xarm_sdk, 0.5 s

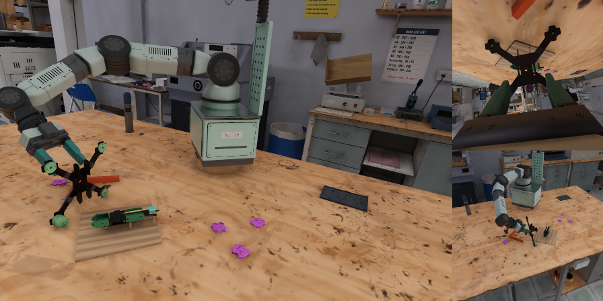R 486 218 896, -61 50 -62, -64 -77 1, 66. Camera 286 953 1220, -29 -88 -37, -96 29 7
arm.set_servo_cartesian([485.9, 218.4, 895.5, 179.3, 51.9, -40.6])
arm.set_gripper_position(593)

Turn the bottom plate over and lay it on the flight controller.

arm.set_servo_cartesian([485.3, 218.2, 867.2, 179.1, 65.1, -40.8])
